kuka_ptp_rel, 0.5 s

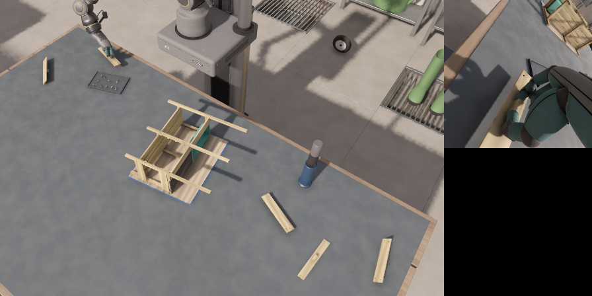R joints 90 67 37 84 -12 65 -132, 274 -306 26, 0 -1 -100, 27 96 -1, 6, tips 15 27 91, 15 52 91, 5 38 53. Torso joints 578. Base. Camera 1033 854 1138, -48 -35 -81, -60 80 1

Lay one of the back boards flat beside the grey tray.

PTP_REL {A1 0.20, A2 1.61, A3 -0.73, A4 -0.45, A5 -0.38, A6 -1.13, A7 -0.56}
GRIP(0.0)
